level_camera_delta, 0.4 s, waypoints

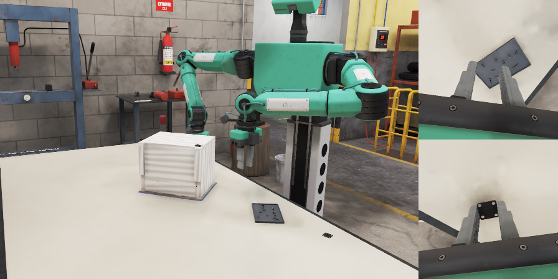R -51 531 1837, 0 100 0, -97 1 25, 26. L 129 387 1242, 0 100 0, 75 0 66, 32. Base. Camera 559, 0 24 97, 100 -2 0

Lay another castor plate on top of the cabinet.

R500491499500500500493 L612548422500481500500 B500500500
